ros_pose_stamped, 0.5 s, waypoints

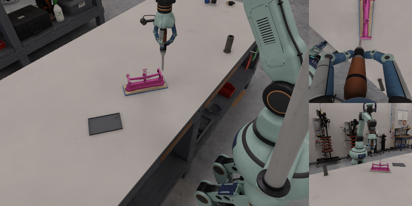R 507 -86 264, -2 3 -100, 38 -92 -3, 22, tips 0 -25 144, 15 8 142, -14 7 142. Base. Camera -14 659 836, 42 -54 -73, -79 -61 -1
pose: {position: {x: 0.5072, y: -0.0857, z: 0.2638}, orientation: {x: -0.981, y: -0.193, z: 0.005, w: 0.014}}
gripper: {position: 0.0224}
thumb: {thumb_x: 0.0000, thumb_y: -0.0247, thumb_z: 0.1441}
index: {index_x: 0.0151, index_y: 0.0075, index_z: 0.1424}
middle: {middle_x: -0.0144, middle_y: 0.0070, middle_z: 0.1419}
base: {forward: 0.0000, left: 0.0000, turn_left: 0.000}

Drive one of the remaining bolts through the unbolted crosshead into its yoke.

pose: {position: {x: 0.5086, y: -0.0857, z: 0.2590}, orientation: {x: -0.981, y: -0.193, z: 0.005, w: 0.015}}
gripper: {position: 0.0072}
thumb: {thumb_x: -0.0010, thumb_y: 0.0028, thumb_z: 0.1286}
index: {index_x: -0.0029, index_y: -0.0077, index_z: 0.1293}
middle: {middle_x: 0.0075, middle_y: -0.0111, middle_z: 0.1239}
base: {forward: 0.0001, left: 0.0000, turn_left: 0.000}
